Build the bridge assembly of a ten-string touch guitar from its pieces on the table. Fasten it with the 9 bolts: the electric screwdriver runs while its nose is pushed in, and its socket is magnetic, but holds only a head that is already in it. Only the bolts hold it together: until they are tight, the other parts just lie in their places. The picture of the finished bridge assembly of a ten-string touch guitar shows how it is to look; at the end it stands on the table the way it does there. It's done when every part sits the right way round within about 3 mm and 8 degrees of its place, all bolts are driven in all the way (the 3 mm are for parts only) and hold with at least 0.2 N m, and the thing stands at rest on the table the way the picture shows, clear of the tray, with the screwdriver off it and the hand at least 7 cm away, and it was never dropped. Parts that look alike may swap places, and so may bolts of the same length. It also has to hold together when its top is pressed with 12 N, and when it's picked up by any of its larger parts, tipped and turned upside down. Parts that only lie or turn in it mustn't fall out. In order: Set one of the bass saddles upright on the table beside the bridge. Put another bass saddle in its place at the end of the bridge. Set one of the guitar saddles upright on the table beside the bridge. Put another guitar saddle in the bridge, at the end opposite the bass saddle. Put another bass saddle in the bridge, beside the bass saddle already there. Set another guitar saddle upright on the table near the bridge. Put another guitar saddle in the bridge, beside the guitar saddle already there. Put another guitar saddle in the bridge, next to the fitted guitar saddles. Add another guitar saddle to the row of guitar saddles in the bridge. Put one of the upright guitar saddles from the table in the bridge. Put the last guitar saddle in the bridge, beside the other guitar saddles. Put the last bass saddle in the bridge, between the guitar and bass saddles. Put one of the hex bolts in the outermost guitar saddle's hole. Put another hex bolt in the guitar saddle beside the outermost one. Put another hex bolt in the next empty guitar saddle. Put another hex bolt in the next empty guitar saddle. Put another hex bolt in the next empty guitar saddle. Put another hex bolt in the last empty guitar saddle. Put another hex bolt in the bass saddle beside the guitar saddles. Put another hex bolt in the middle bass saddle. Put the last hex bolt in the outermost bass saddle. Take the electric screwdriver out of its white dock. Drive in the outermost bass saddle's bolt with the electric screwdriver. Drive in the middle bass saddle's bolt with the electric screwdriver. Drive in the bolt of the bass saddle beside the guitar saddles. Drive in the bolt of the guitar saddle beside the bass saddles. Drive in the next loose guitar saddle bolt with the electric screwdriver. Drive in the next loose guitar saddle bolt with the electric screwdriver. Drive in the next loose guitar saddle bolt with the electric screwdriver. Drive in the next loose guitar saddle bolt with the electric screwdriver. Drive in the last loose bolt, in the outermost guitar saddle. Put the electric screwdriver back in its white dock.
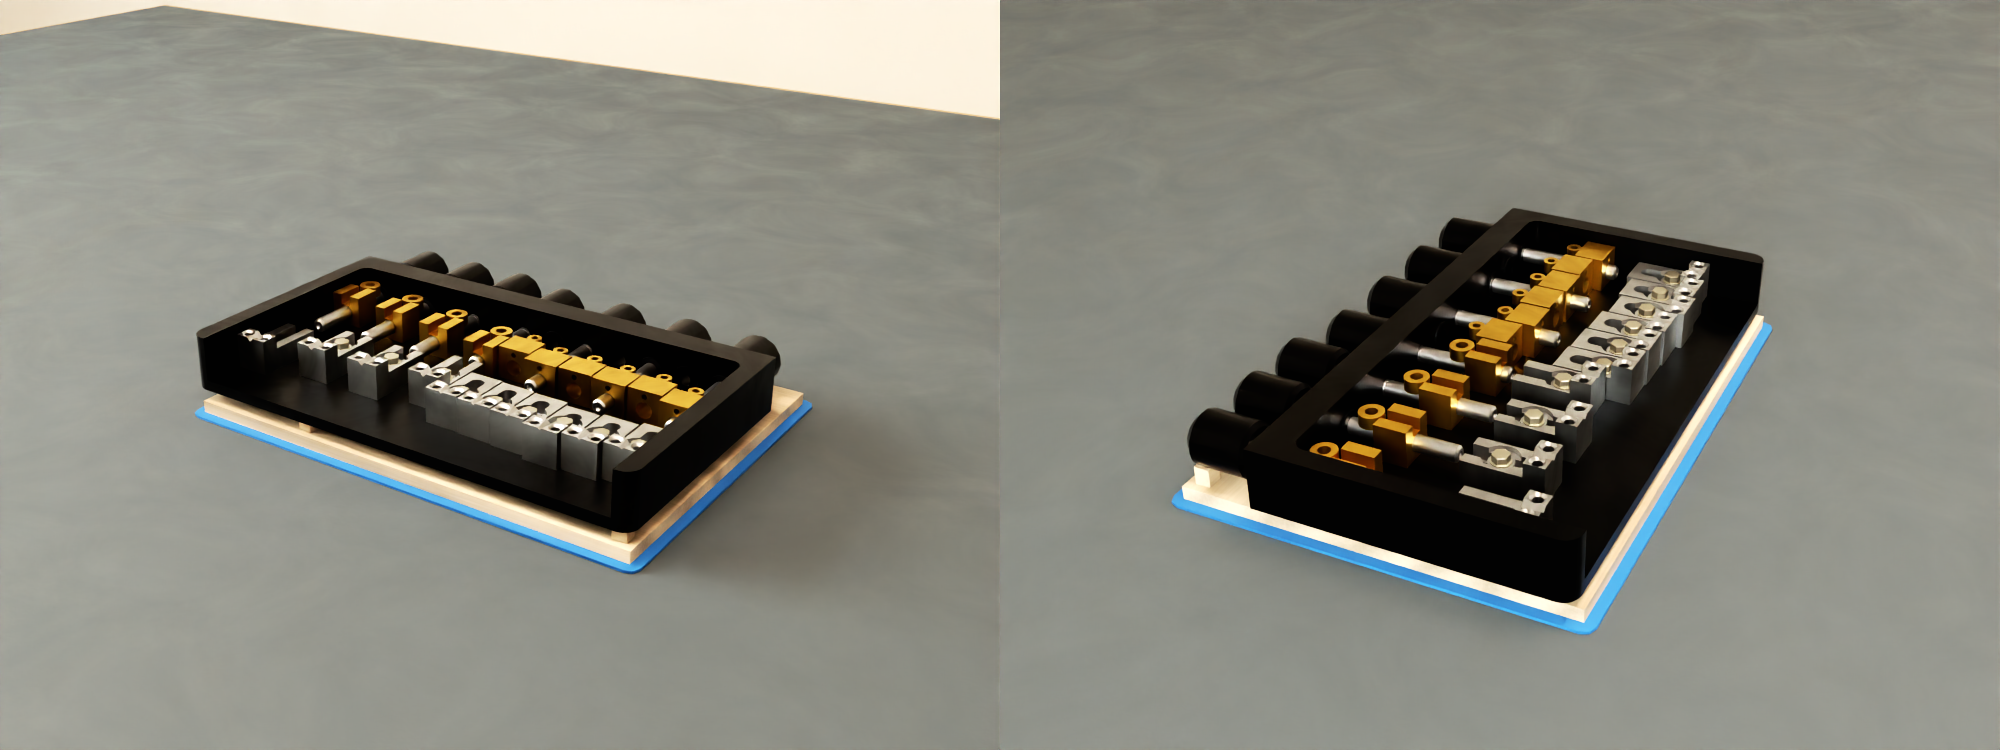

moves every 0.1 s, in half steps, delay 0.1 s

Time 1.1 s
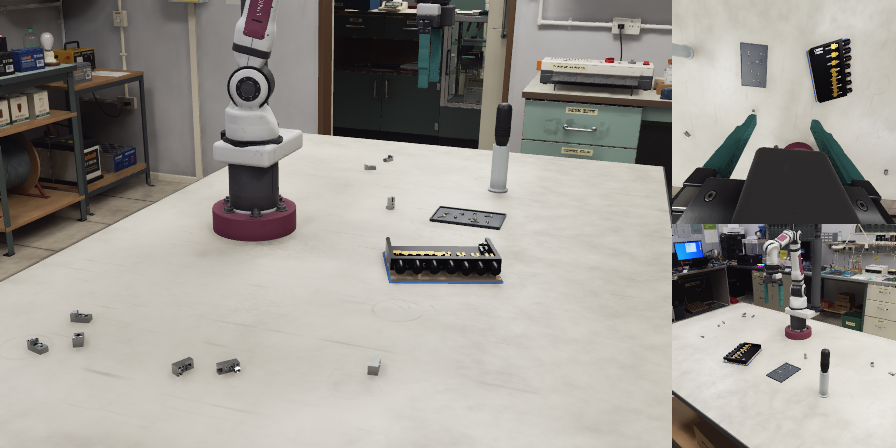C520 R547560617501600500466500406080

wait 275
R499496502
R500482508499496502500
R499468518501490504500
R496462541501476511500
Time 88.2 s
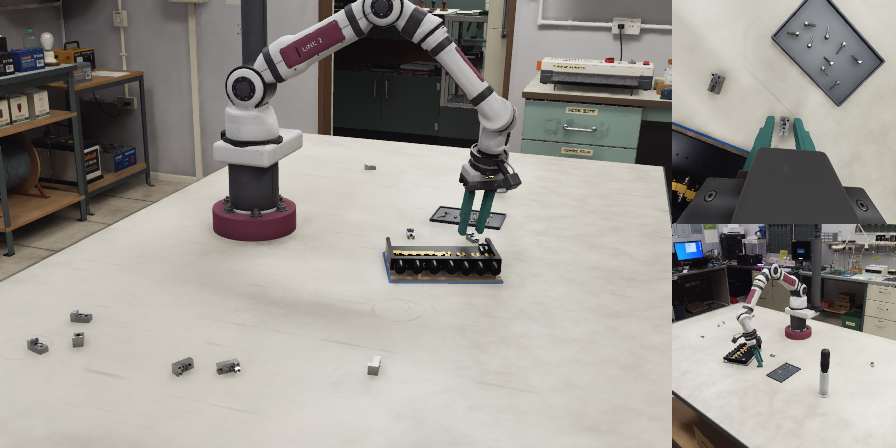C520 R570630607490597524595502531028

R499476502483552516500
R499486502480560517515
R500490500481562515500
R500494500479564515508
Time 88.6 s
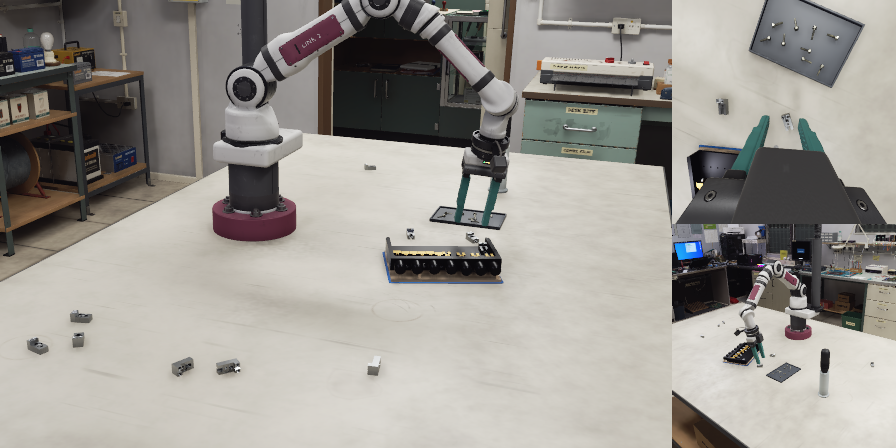C520 R570626607488598515599513491043

R499496502478564512500
R498498501478562512500
R498500499478562510500
R498502501477562508500
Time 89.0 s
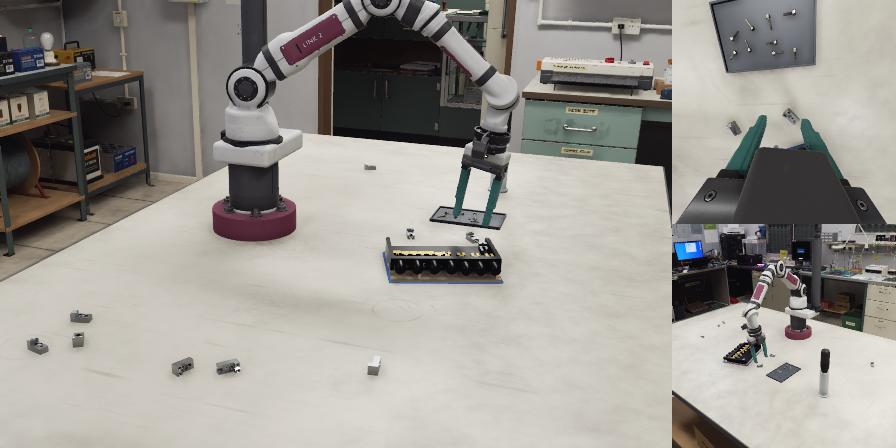C520 R569625608484599506582516445051

R498504501477560506500
R499506502480554504500
R500506500482546503500
R498508499485536502500
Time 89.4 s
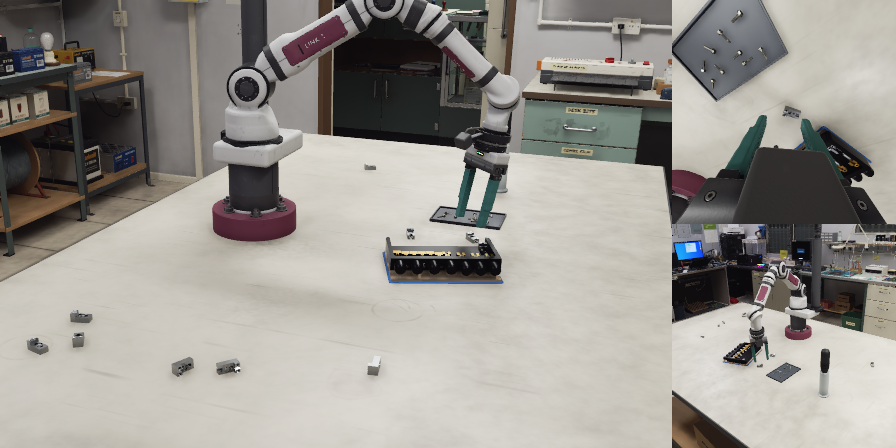C520 R569626608482598497551507414051

R498510501489526501500
R499512502492518500500
R499510502496510499500
hold
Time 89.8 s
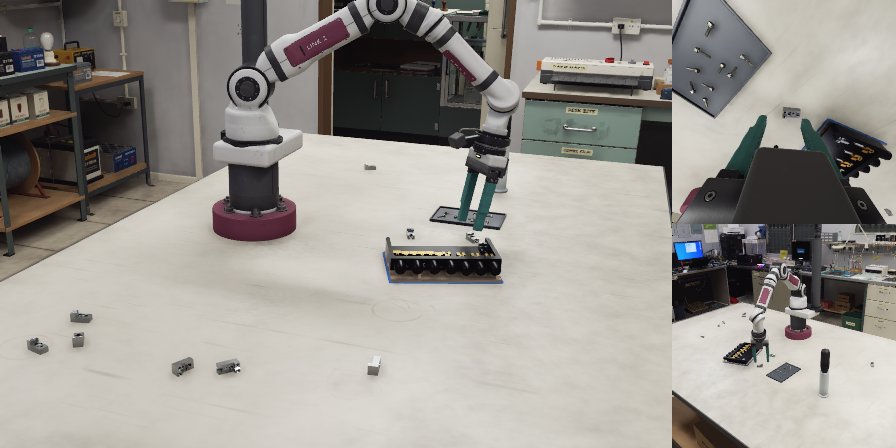C520 R569628608481598493535501406051

R500502500500500500500
hold
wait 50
R500504500
R501510498
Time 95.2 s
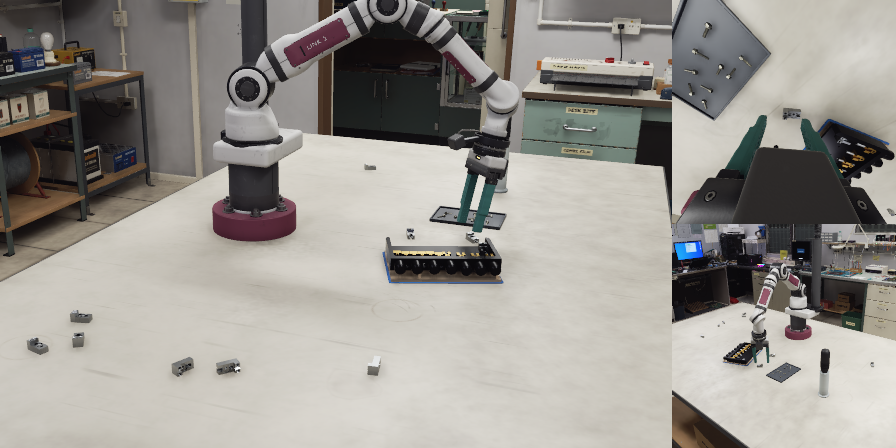C520 R569629608481598493534500406051

R501512498
R501512498
R500510500
R500506500
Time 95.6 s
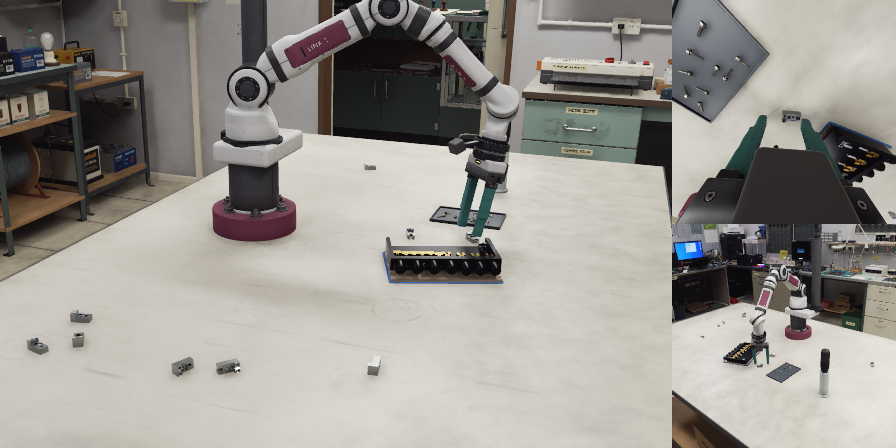C520 R569631608480598493534501406051

R500504500500498500500
hold
R500500500500500500460
R500500500500500500460
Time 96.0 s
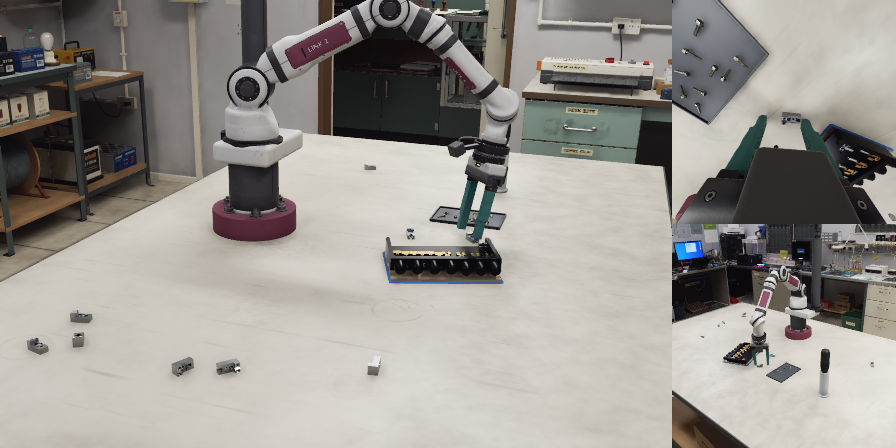C520 R569632608480598493535501406051

R500500500500500500460
R500500500500500500468
hold
hold
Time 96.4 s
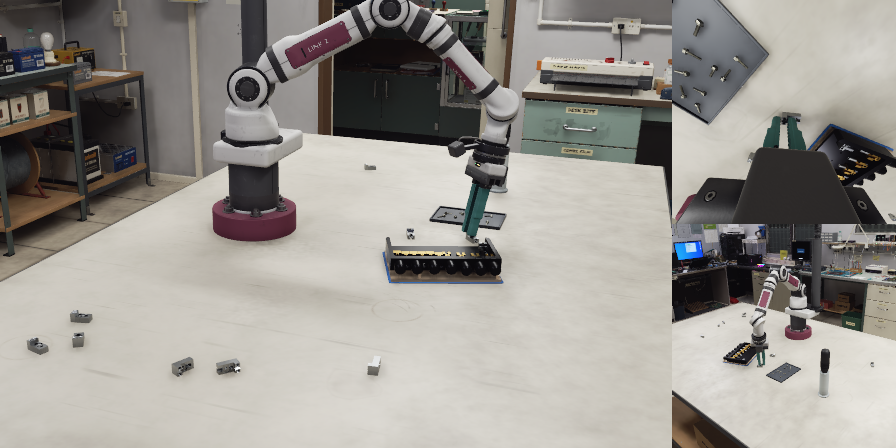C520 R569632608480598493535501406007

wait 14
R500496500
R500482500
R502464494500502500500
R500448479500508500500
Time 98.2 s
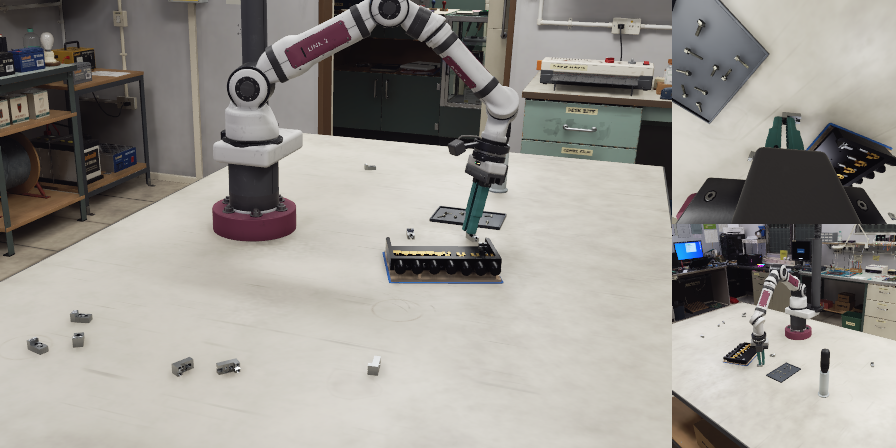C520 R569630608481598493535500406006

R498444460499514502500
R494456438499522502500
R492472422499528502500
R488488423500530500500
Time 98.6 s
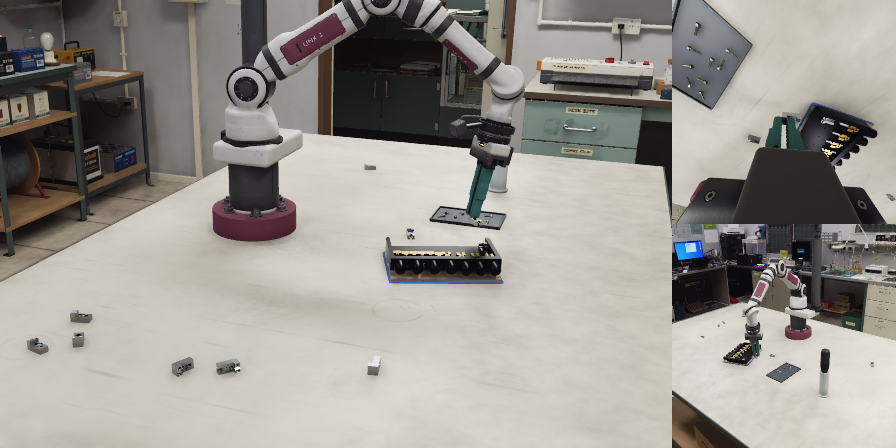C520 R569620599480598496525501403006

R487502431498526499500
R486512443498520501500
R487518459498514501500
R494520477498508499500
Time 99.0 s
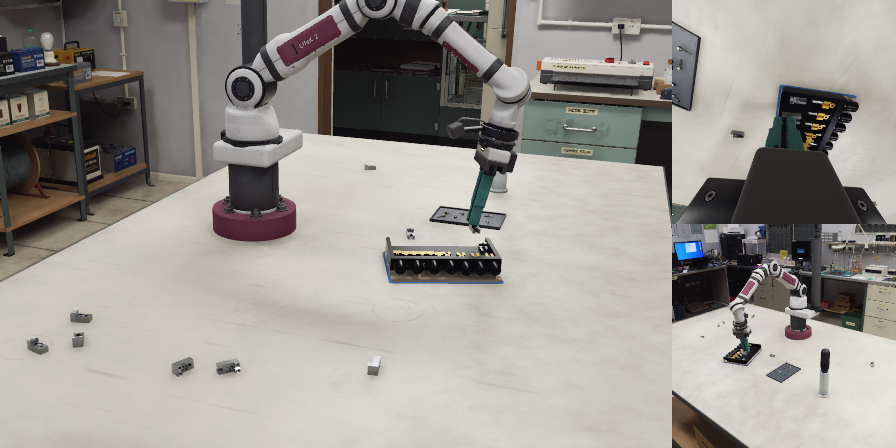C520 R566619584479598500506501400006

R496520493
R498512499
hold
hold
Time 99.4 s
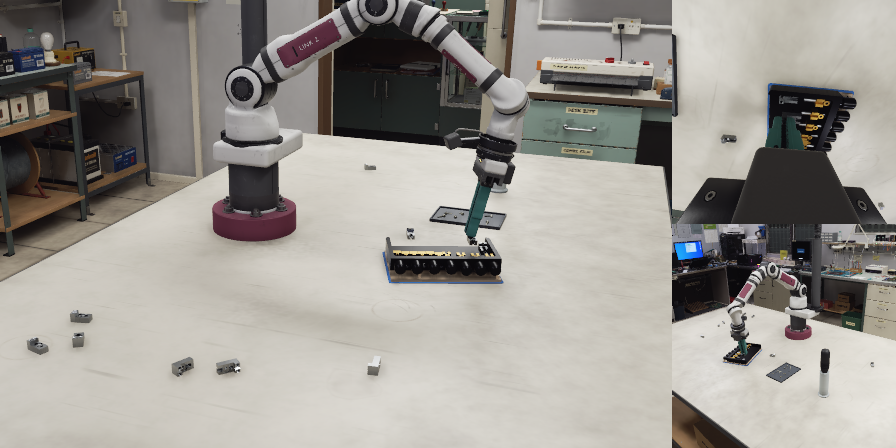C520 R565623581479598500503500400006

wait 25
R500506500
R500520500
R500530500
R500524500
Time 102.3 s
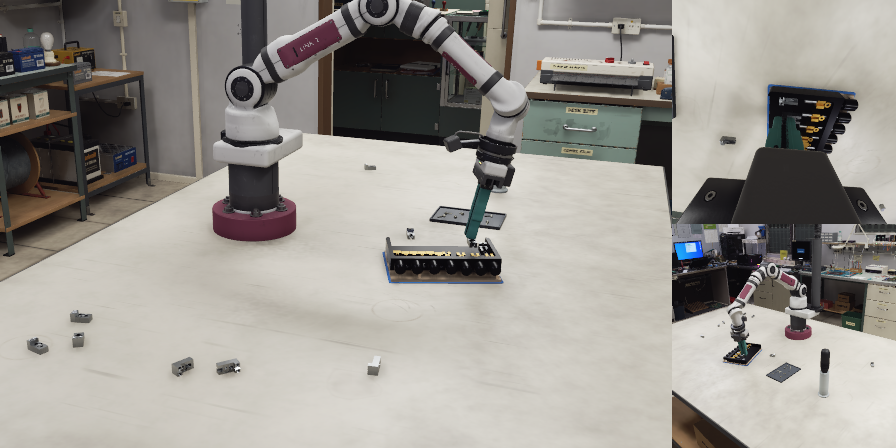C520 R565625582479598500502500400006

R500510500
hold
R500500500
hold
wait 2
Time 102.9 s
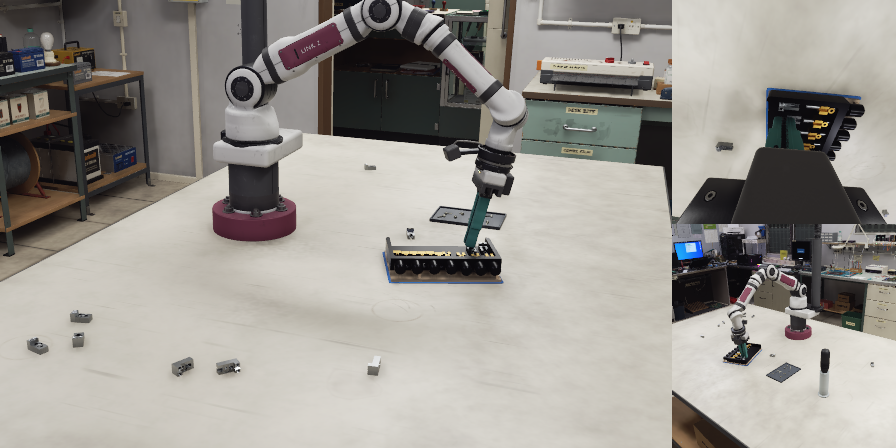C520 R565628582479598500503500400006

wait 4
R499500498
hold
R499500498
hold
hold
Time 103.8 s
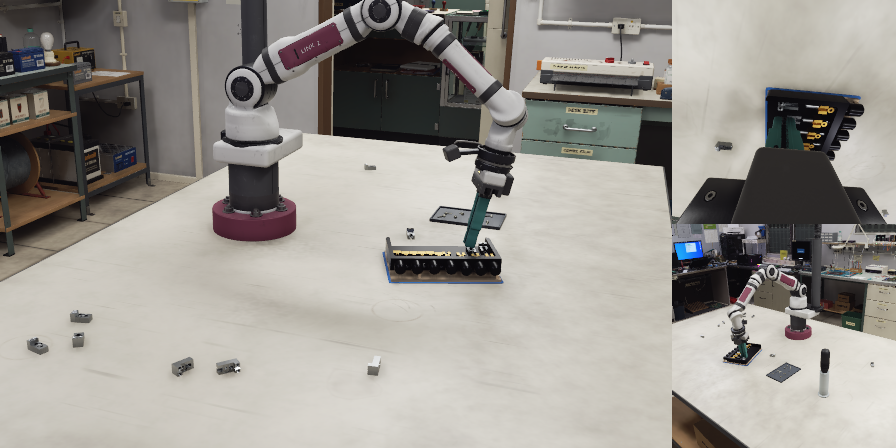C520 R565628581479598500503500400006

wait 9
R500500500500500500514
R500500500500500500506
hold
hold
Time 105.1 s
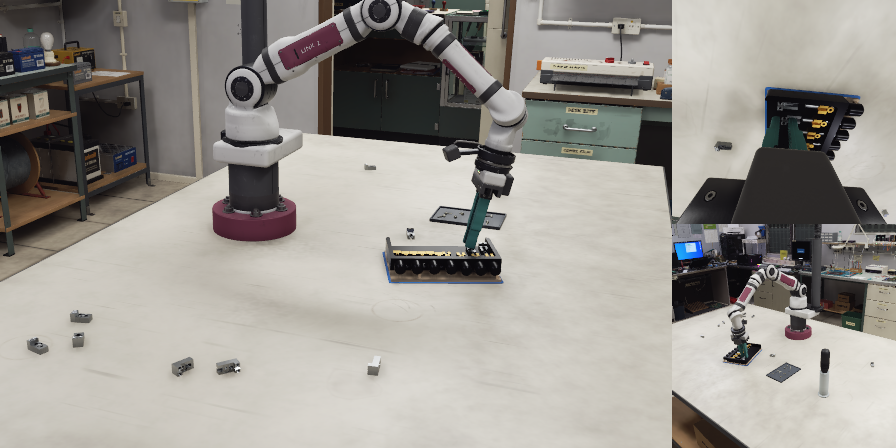C520 R565628581479598500503500400012

R500490500
R499476498
R497464482500506500500
R494458458499516498500
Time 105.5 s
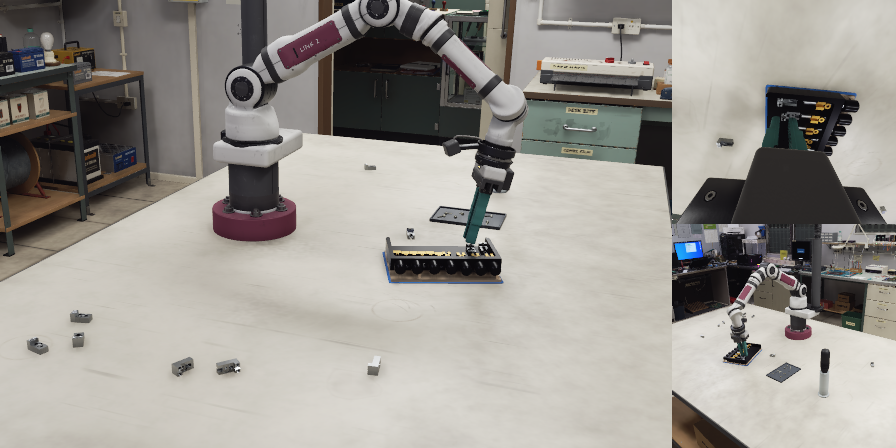C520 R564625580479598500502500400012

R491462434497524495500
R487472419497530495500
R484482409497534495513
R481488404497534495500
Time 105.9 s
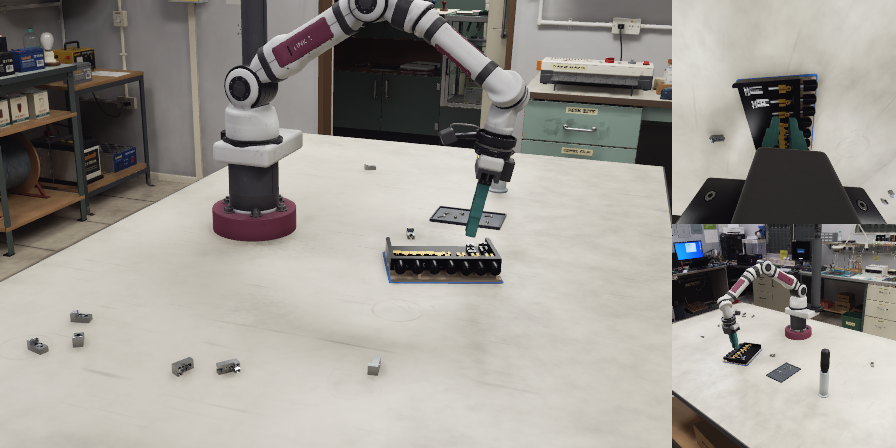C520 R562618566483599502483499401012

R479494404497532495530
R476496405495532496500
R472496406495532496521
R468496407495532494500
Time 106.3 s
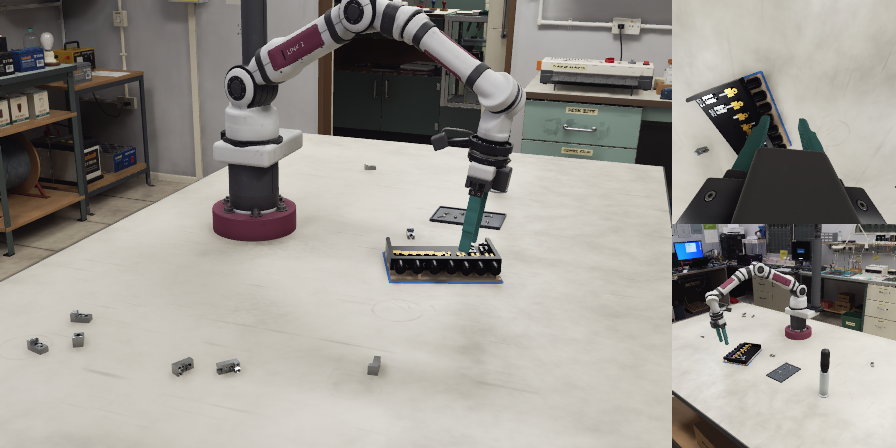C520 R557616545487599504459499409050

R465498408495530494521
R461498409495530496500
R455500413495530496505
R452502417495530496500
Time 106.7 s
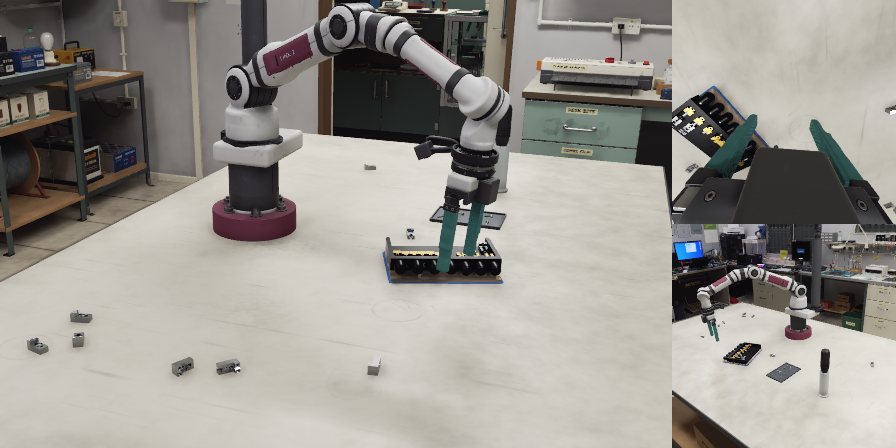C520 R549615526492600505439499421080

R448504417495530496500
R445504421495530496500
R440504423495528496500
R437506425497528497500
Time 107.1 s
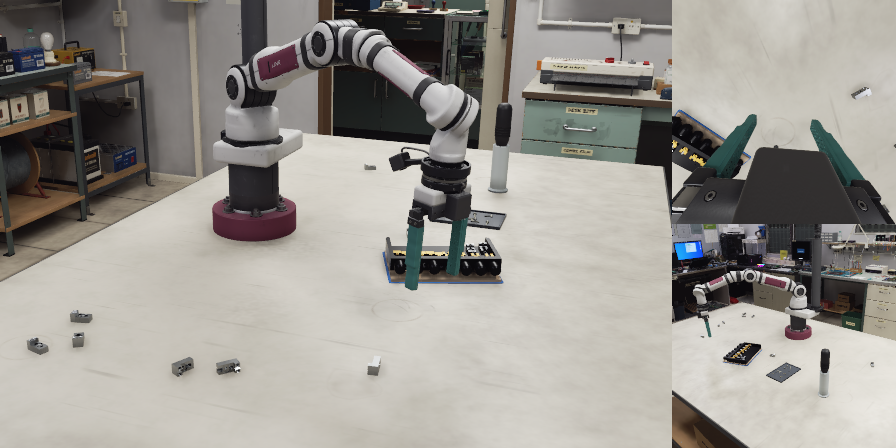C520 R537616508496600504423499436080

R436508428497528497500
R434510434494526498500
R438514442494524498500
R443518454496522499500
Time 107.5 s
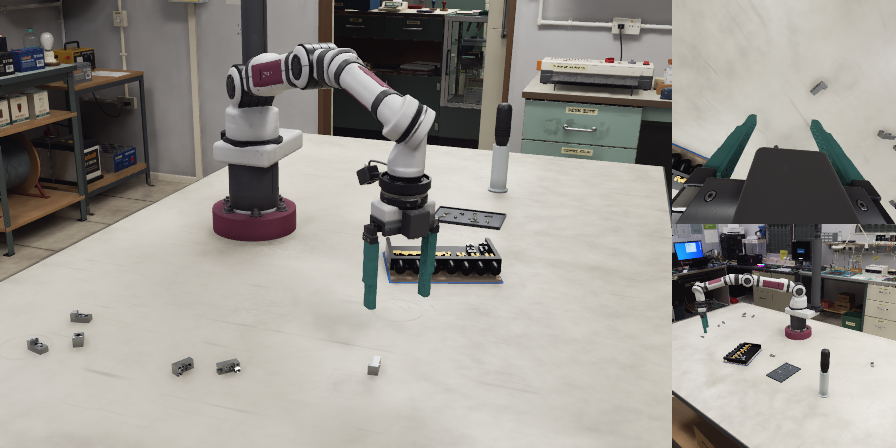C520 R523617494499600502412500453080

R454520465496516499500
R469524478496512499500
R483520488
R493512496
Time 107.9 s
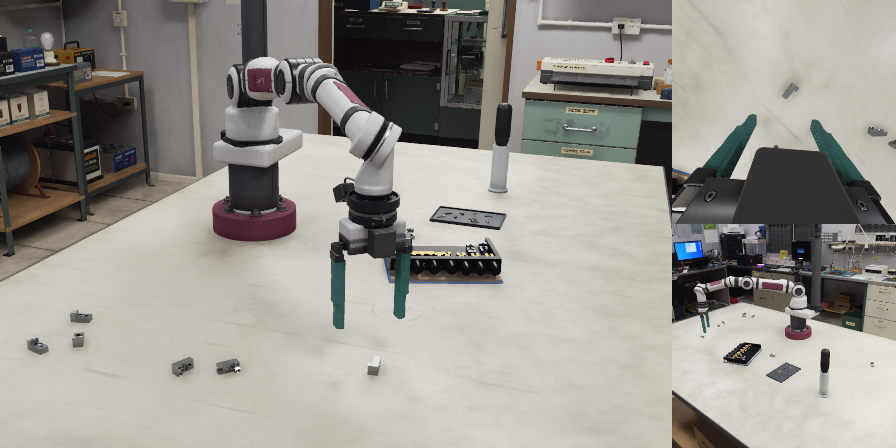C520 R514622487500600500407500463080

hold
R501500498500500500500
hold
hold
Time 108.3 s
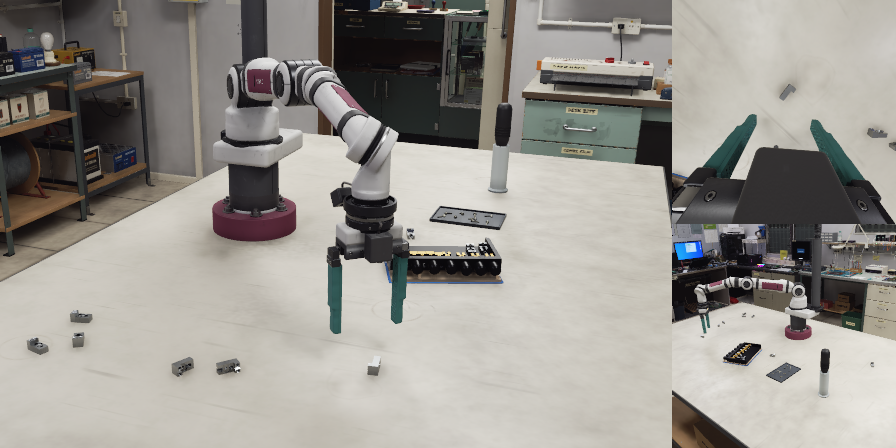C520 R514623487500600500407500463080

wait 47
R500498500500498500500
R500490500499492496500
R501482496497482489496
R501484490494466484500
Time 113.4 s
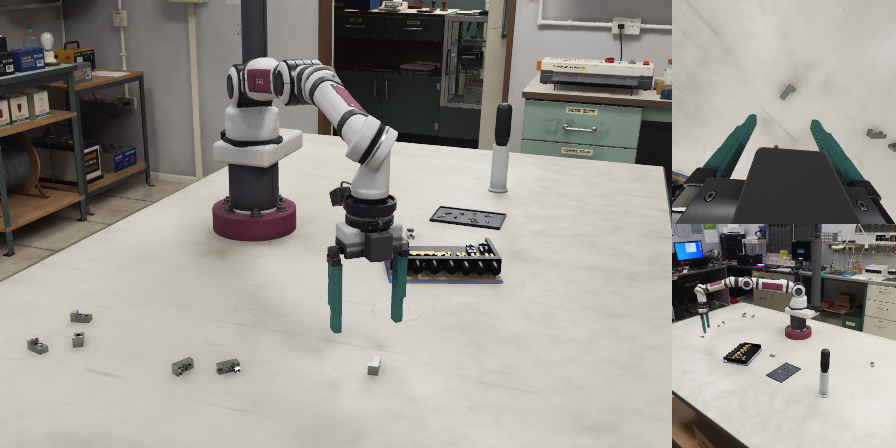C520 R514622487501600500408501461080

R502488486492454479477
R505494483487446473500
R506496479484442470462
R504502478480442471500
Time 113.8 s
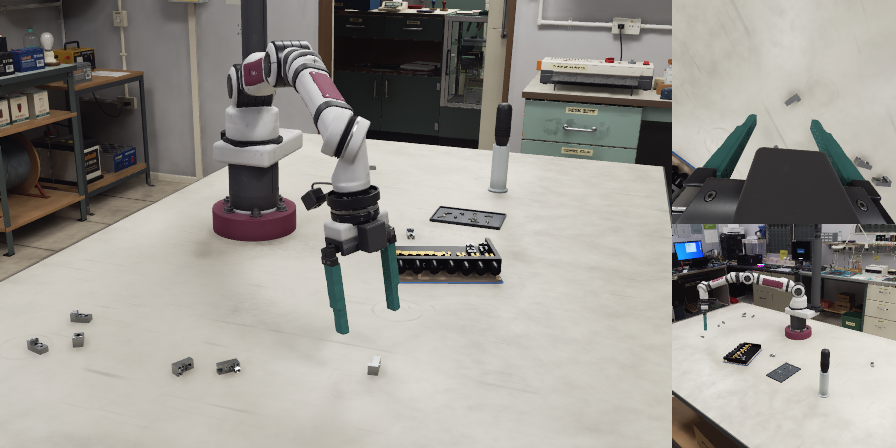C520 R514620484517598497426511434080

R504506478476444474500
R504512480476450476500
R503516484477456478500
R502526488479464481500
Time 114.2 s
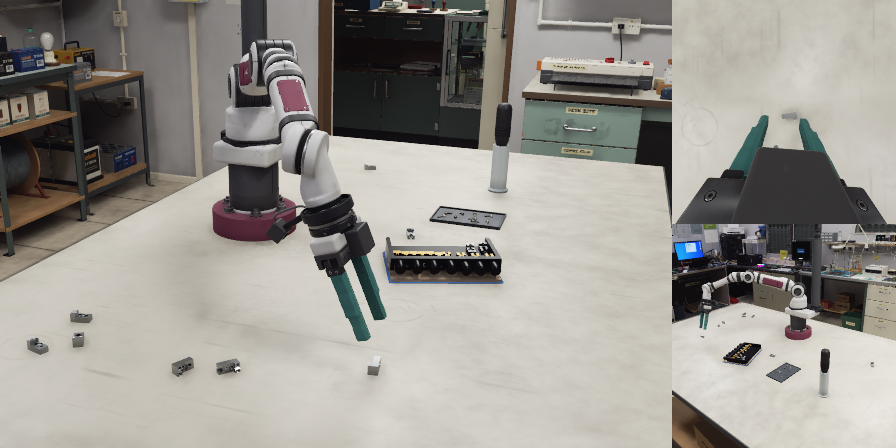C520 R516621480538592494461510408042

R502532492483474487500
R502530494490484493500
R501524498495492496500
R500514500
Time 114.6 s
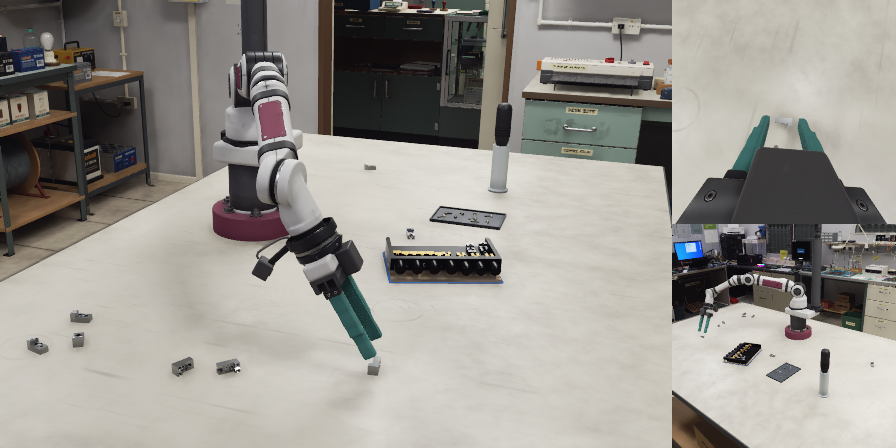C520 R516627478548587492482501402042

hold
hold
hold
hold
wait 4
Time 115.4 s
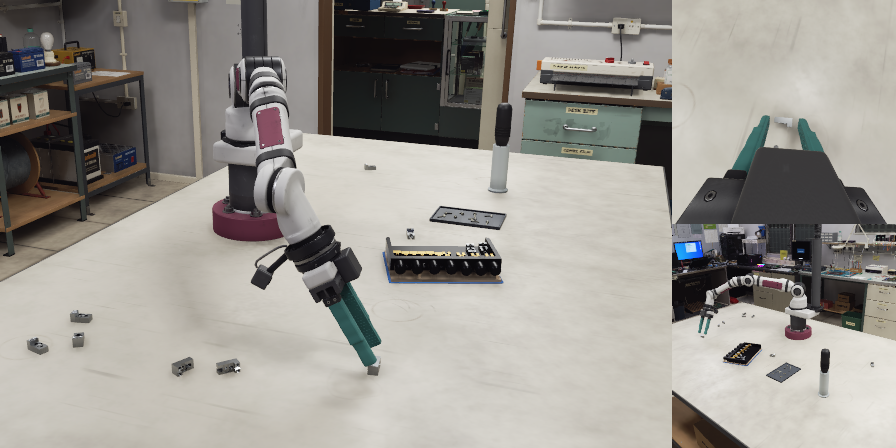C520 R516629478549587492483501401042

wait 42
R500504500
R502510499500502500500
R502514499
R500516500
R498514499
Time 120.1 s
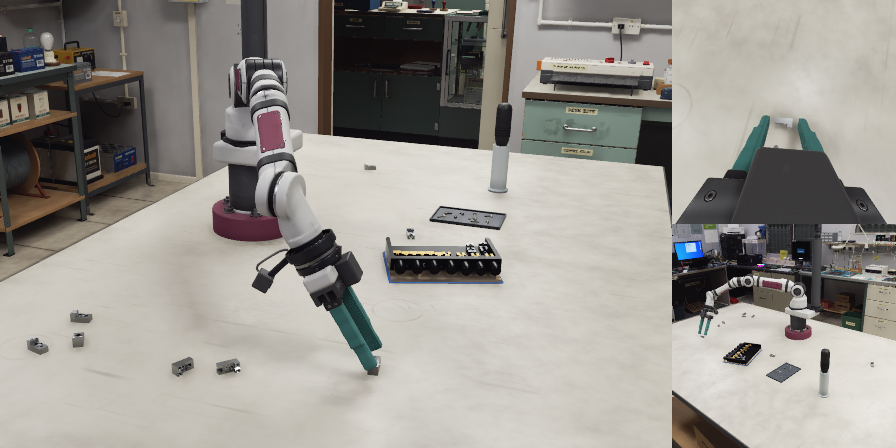C520 R516630478549587492482501402042

R498512499
R500508500
R500504500
hold
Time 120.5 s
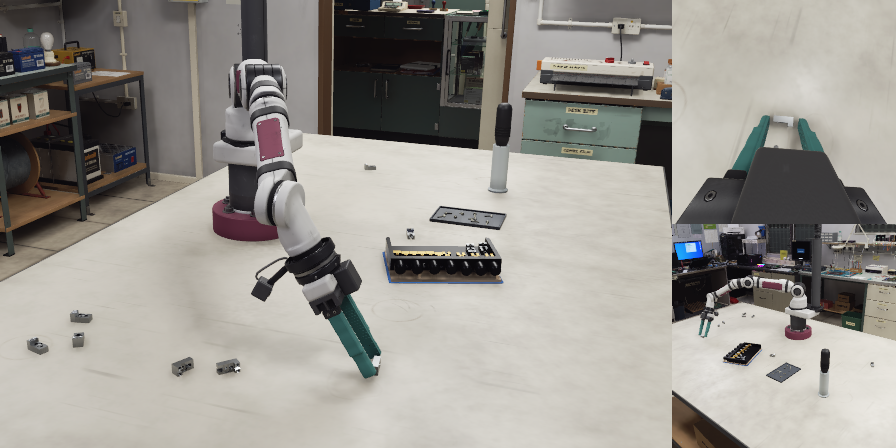C520 R516633478549587492482501402042

R500500500500500500460
R500500500500500500460
R500500500500500500460
R500500500500500500460
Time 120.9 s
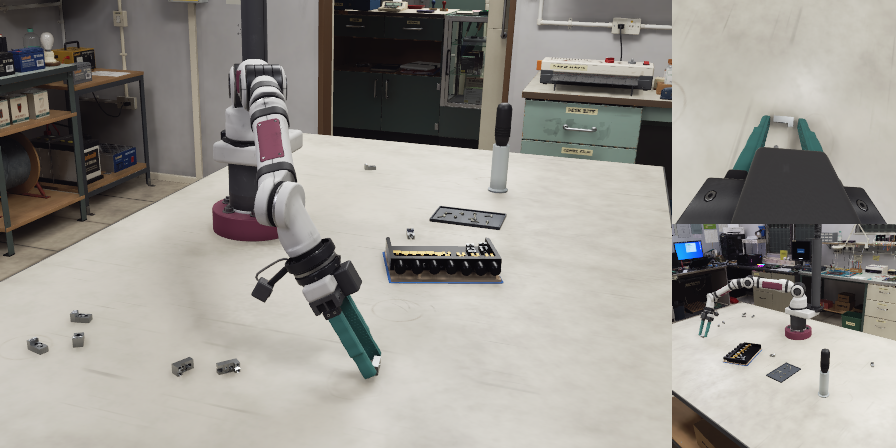C520 R516633478549587492482501402033

hold
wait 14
R502496501500502500500
R503482503502504499500
R508468509509510497500
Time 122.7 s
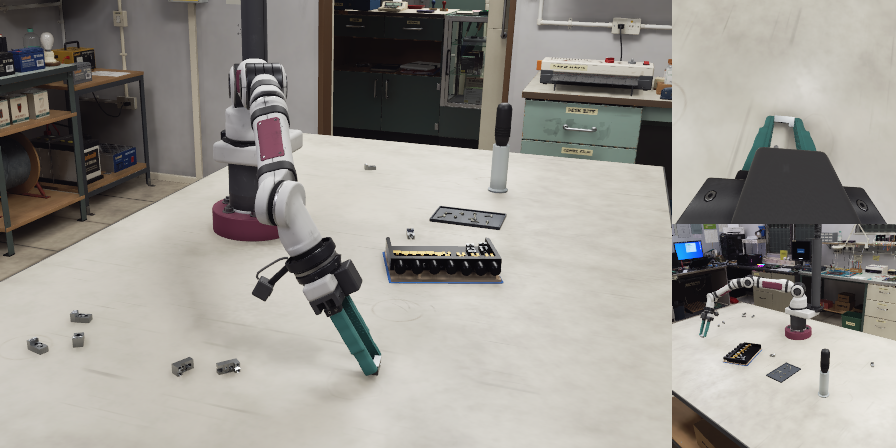C520 R516632478549587491481501402028

R516468522523524492500
R524472537537534488500
R529478549546540487500
R529484555550544488500
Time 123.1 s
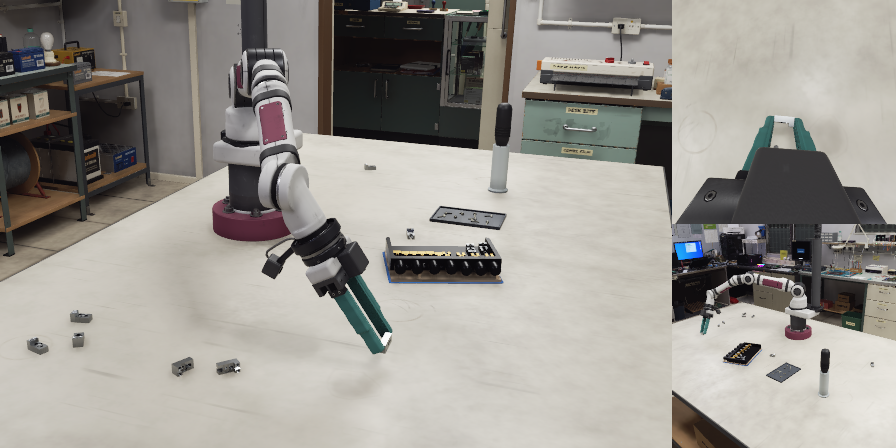C520 R520626484554584498463521410028

R528488561553544491500
R527490563555542492500
R525492562556540494500
R521496561556538496500
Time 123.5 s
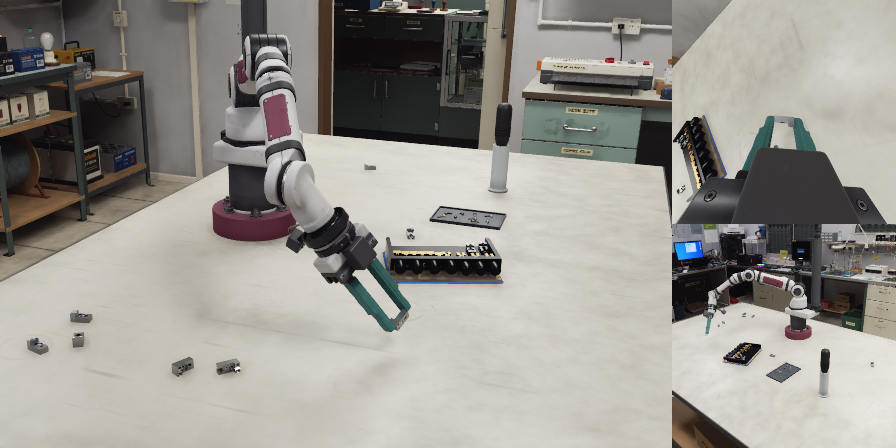C520 R526624496560579510440553440028

R521496563557538498500
R518496564558538503500
R516500563559536505500
R514502563560534508500
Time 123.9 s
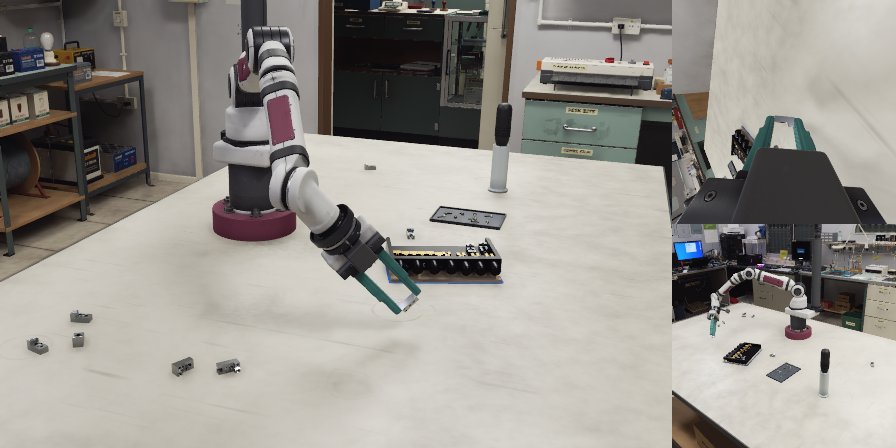C520 R530623509565573523428568486028

R513502562560532510500
R511502562559532512500
R509502559561530514500
R510504557560528516500
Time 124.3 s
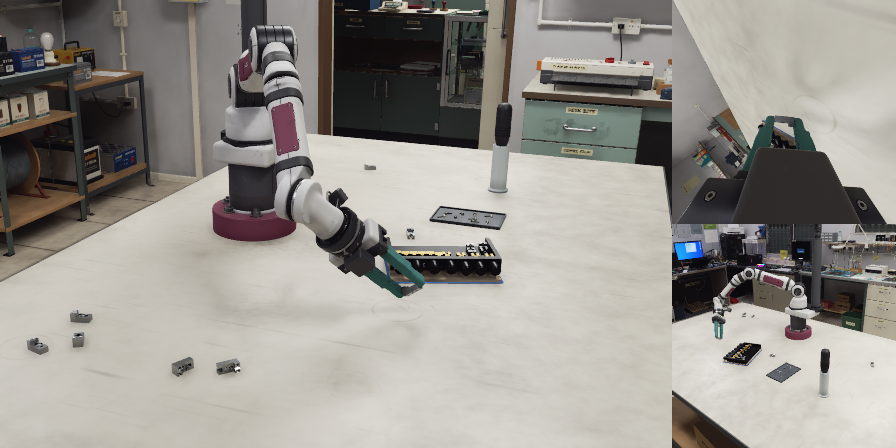C520 R532624523567565536426558533028

R508508555559528518500
R507512552559526520500
R505514545552522520500
R504516537544518520500
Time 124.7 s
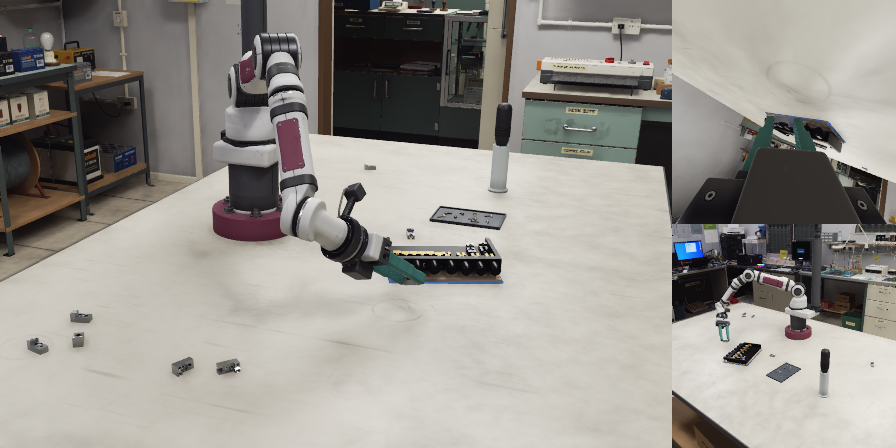C520 R534626534567556549430526567028

R502522528537514515500
R503526518528510513500
R502526509515506507500
R499520502
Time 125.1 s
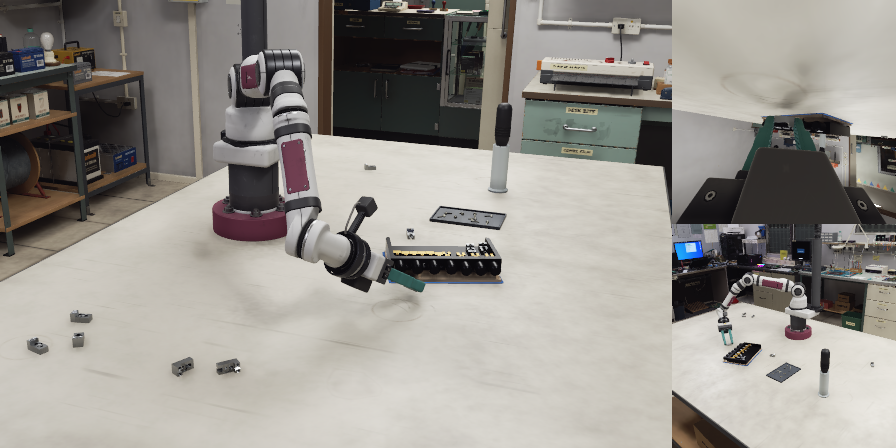C520 R535631539566550556435501576028

R499514498
hold
R500502500
hold
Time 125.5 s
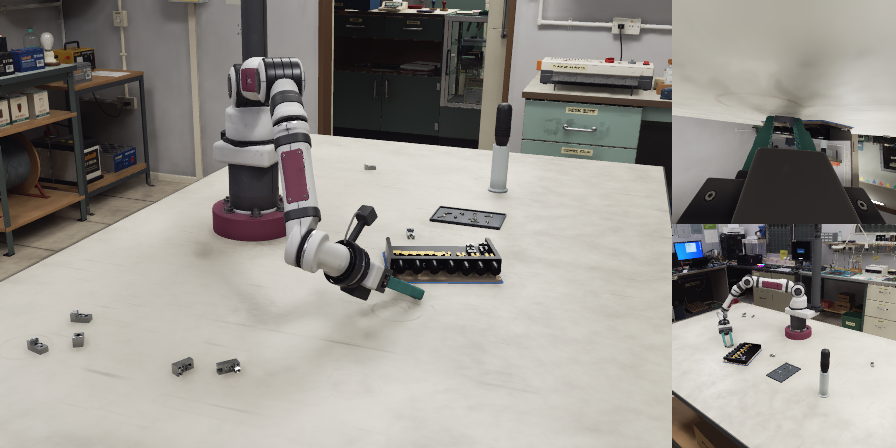C520 R535633539567550555436500577028

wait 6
R500500500502500501500
R500500500502500501514
hold
hold
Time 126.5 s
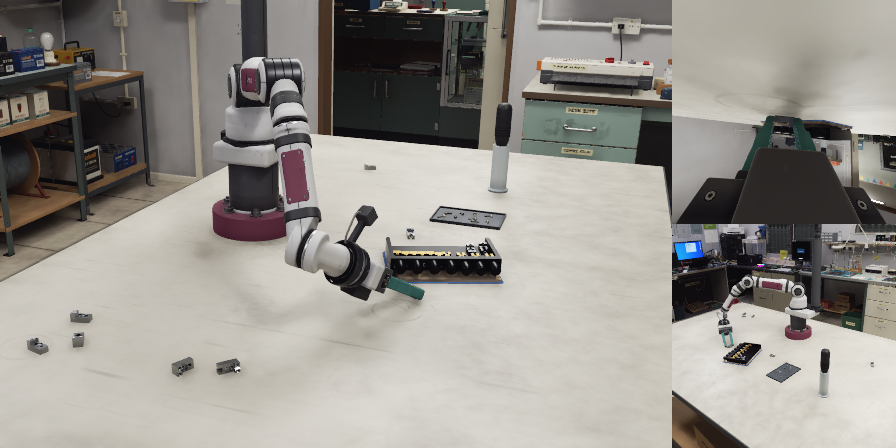C520 R535633539566550556436500577033

hold
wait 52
R502488501
R503472503
R518460518499496504500
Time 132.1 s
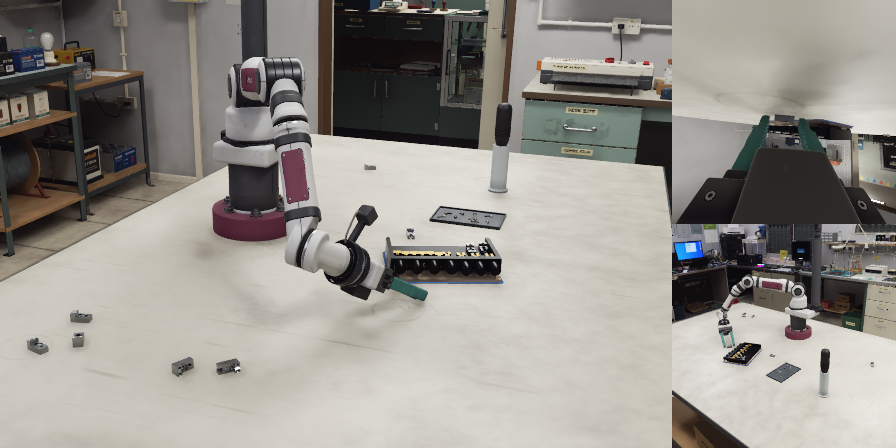C520 R535632539566550556436500577042

R538454534498490508500
R556458550497486510500
R567468562499484510500
R570476571499482510500
